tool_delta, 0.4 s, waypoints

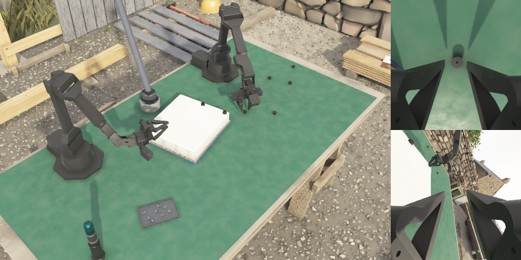R -133 1082 1211, 89 0 45, 16 -94 -31, 34. L 230 1244 1512, 0 100 0, 96 0 29, 34. Camera 1271, -1 67 74, 100 1 0

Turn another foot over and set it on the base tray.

R500500500500501499500 L500502513500500500499
